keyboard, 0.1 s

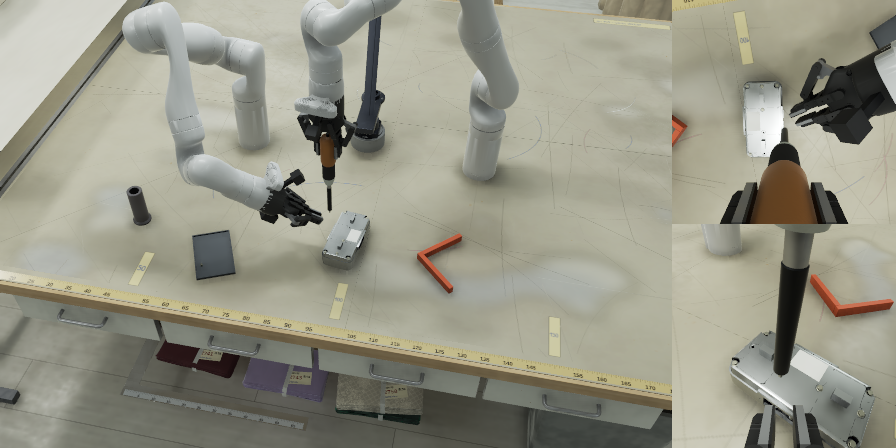R -70 1222 1203, 78 61 14, 24 -9 -97, 12. L -28 1017 1217, 0 100 -1, -93 1 36, 36. Camera 1328, -1 72 69, 100 1 0

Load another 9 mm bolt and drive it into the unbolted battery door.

R> d19 f1 s8 k3 j3 L> d12 f8 w2 x35
